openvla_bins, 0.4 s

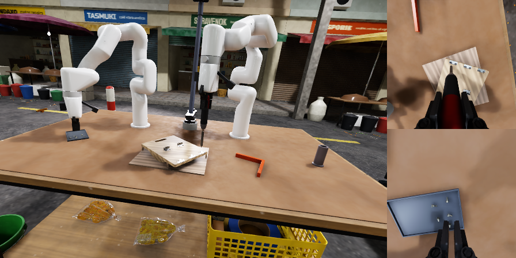R -603 -18 922, -9 95 30, 45 31 -84, 8. L 51 -106 735, -8 95 31, -47 24 -85, 29. Camera 391, 7 -95 -32

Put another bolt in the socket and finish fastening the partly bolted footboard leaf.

100 144 142 121 121 143 26 131 138 130 128 129 127 44
